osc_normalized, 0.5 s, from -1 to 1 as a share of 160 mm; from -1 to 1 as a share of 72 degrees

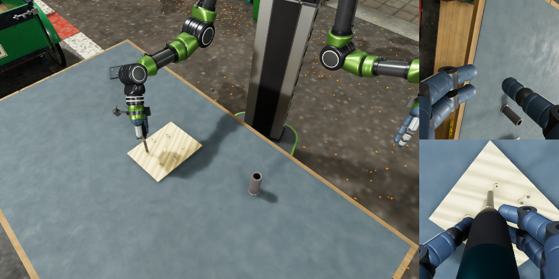R 662 -297 133, 2 1 -100, -87 -50 -3, 21, tips 0 -21 145, 12 17 146, -12 16 146. L 400 542 257, 54 -8 -84, 82 -15 55, 26, tips 0 22 146, 12 -21 147, -12 -21 147. Base. Camera 1194 251 992, -56 -28 -78, -44 90 0

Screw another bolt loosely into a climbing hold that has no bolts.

[0.000, -0.001, -0.046, 0.000, 0.000, 0.000, 0.90, 0.000, 0.000, 0.000, 0.000, 0.000, 0.000, 0.000, 0.000, 0.000, -0.001, 0.002, 0.000, 0.000, 0.000, 0.000, 0.59, 0.000, 0.000, 0.000, 0.000, 0.000, 0.000, 0.000, 0.000, 0.000, 0.000, 0.000, 0.000]
